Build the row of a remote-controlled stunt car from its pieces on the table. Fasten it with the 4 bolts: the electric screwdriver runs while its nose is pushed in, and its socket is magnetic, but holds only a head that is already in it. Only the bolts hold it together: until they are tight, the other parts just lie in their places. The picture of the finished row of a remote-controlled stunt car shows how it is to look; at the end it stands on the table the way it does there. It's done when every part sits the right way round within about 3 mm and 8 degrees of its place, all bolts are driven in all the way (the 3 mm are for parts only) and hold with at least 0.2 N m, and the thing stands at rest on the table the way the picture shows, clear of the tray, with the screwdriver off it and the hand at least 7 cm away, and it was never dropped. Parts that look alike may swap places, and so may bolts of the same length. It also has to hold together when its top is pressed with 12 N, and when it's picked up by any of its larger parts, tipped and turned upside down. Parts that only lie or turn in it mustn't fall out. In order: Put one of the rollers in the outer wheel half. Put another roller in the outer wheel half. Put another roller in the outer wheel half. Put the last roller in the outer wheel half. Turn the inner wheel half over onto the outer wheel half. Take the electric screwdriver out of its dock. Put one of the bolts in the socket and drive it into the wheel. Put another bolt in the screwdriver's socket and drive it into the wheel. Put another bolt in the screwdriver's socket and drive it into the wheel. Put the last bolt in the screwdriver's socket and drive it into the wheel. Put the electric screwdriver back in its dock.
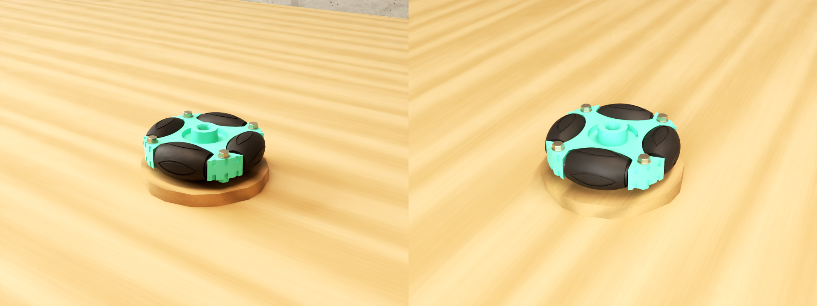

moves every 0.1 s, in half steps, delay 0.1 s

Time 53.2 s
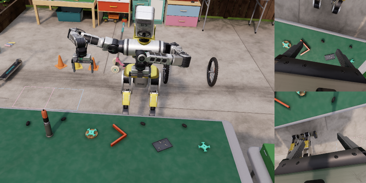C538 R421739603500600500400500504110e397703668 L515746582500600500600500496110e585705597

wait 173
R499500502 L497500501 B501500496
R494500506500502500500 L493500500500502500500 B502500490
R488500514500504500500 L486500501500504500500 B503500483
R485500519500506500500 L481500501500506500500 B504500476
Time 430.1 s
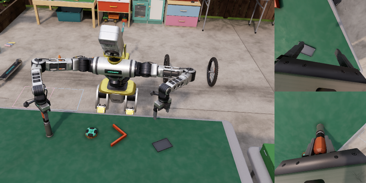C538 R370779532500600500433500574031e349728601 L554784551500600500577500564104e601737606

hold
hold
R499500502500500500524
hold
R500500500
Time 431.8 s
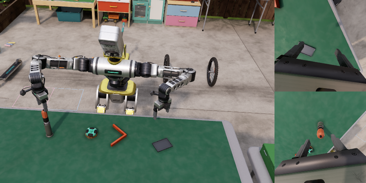C538 R370756531500600499432500574071e352720599 L554784551500600500577500564104e601738605

R500486500
hold
hold
hold
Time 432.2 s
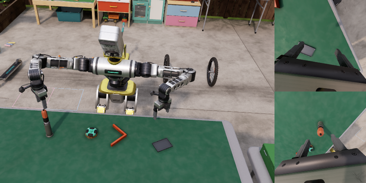C538 R370752531500600500432500574071e352718598 L554784551500600500577500564104e601738606

hold
hold
hold
hold
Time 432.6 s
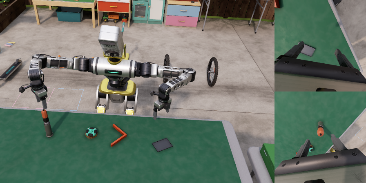C538 R370752531500600500432500574071e352718598 L554784551500600500577500564104e601738606

hold
hold
hold
hold
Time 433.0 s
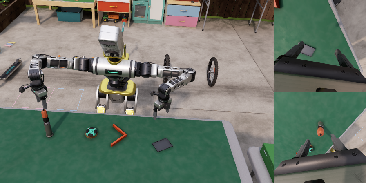C538 R370752531500600500432500574071e352718598 L554784551500600500577500564104e601738606

done
